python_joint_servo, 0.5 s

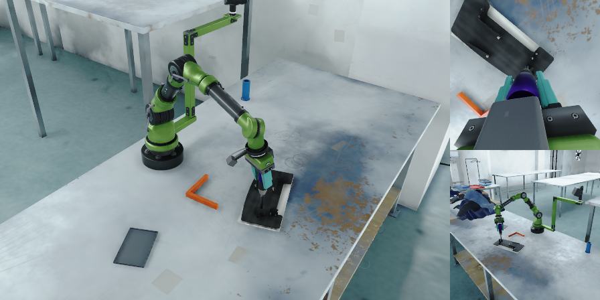R joints 22 33 14 81 -14 76 -101, 495 -53 160, 10 23 -97, 92 -39 0, 42. Camera 996 -1009 1005, -47 68 -56, 81 58 3
arm.servo_j([0.376, 0.567, 0.241, 1.409, -0.243, 1.325, -1.771])
arm.gripper.move(0.042)

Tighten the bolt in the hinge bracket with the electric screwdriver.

arm.servo_j([0.374, 0.569, 0.240, 1.419, -0.241, 1.306, -1.763])
arm.gripper.move(0.032)
